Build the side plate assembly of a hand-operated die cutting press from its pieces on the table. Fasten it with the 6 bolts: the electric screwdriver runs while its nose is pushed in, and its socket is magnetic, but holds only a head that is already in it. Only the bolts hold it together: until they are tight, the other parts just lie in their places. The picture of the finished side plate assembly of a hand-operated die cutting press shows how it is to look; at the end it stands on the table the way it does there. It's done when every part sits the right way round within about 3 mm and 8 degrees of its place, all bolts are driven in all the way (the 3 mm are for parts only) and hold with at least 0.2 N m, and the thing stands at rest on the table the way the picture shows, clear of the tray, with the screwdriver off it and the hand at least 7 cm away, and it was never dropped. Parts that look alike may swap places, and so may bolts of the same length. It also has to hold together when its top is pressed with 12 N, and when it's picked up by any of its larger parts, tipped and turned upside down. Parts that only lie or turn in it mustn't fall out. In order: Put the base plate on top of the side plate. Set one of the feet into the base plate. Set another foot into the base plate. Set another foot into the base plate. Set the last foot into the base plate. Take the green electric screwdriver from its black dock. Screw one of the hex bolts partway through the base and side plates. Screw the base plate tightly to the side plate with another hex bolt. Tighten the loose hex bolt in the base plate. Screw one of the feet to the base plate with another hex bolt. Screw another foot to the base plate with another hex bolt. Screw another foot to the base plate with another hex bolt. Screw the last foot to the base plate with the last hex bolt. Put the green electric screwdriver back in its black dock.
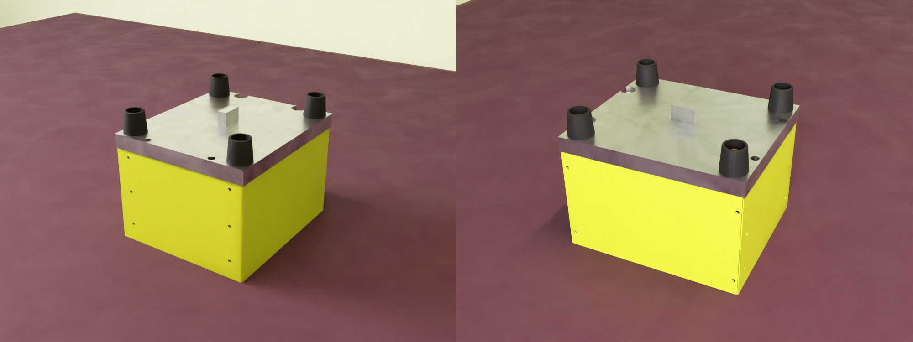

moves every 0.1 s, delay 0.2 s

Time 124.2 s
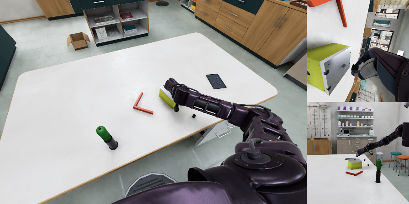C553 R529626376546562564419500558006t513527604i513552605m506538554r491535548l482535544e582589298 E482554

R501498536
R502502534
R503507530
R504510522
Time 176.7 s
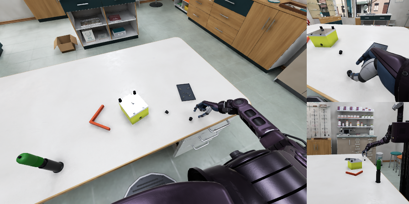C553 R561649342438574474461499592018t513518605i513560605m505536562r491534556l482532550e595593271 E482554

R501500500
hold
hold
hold
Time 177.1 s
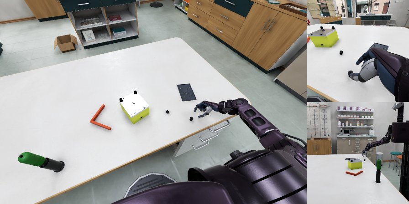C553 R562649342438574474461499592018t513518605i513560605m505536562r491534556l482532550e595594271 E482554

hold
hold
hold
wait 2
R499500500
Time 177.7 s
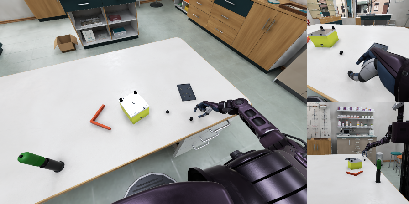C553 R562649342438574474461499592018t513518605i513560605m505536562r491534556l482532550e595594271 E482554

R500502500
R500505500
R501506500
R501506500
R500506500
R500506500499500500500
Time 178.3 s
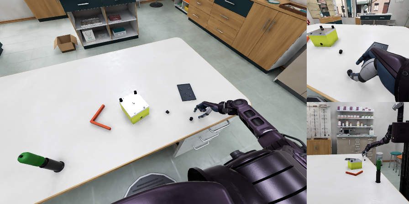C553 R562651342438574474461499592018t513518605i513560605m505536562r491534556l482532550e594595272 E482554

hold
hold
hold
hold
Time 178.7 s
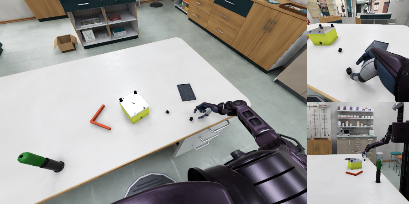C553 R563653342438574474461500592018t513518605i513560605m505536562r491534556l482532550e593596273 E482554

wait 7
R498501499
R496503498
R493506498
R490508498
R489510497
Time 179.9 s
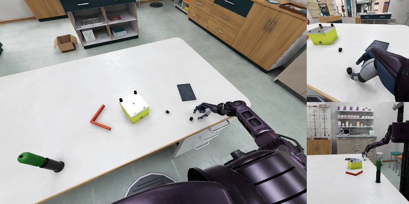C553 R561655342438574474461500592018t513518605i513560605m505536562r491534556l482532550e592597273 E482554

R488511496501501500500
R490510496
R491509497
R494507498
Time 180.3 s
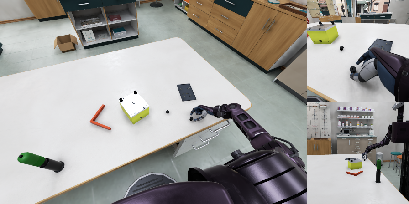C553 R557659341438574475462499592018t513518605i513560605m505536562r491534556l482532550e590599272 E482554

R496505499
R498503499
R498502499
hold
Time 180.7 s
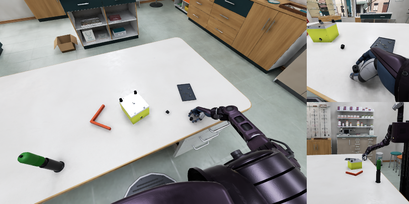C553 R556661340438574475462499592018t513518605i513560605m505536562r491534556l482532550e589601271 E482554

R499500500
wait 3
Rt500505500i499496500
hold
Rt500505500i500496500
